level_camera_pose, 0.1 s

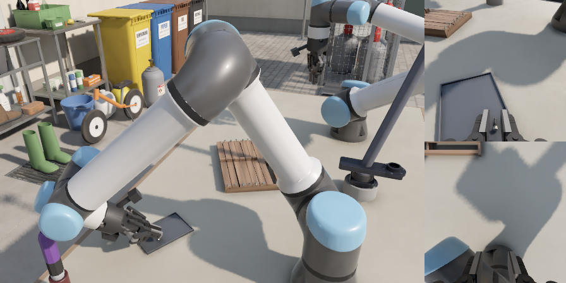R 382 431 1331, 1 100 0, -8 0 100, 30. L -169 652 729, 77 59 26, 32 0 -95, 14. Camera 1454, -1 47 88, 100 2 0
R596608583501600500492500600030 L458663432577559526532500405014

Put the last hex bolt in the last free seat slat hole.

L458664432576559526533500405010
